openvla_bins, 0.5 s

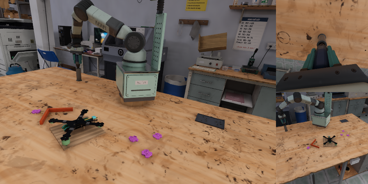R -504 -251 1347, -7 93 37, -99 -12 12, 34. Camera 1220, 7 -93 -37

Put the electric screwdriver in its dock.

127 136 132 128 128 128 1
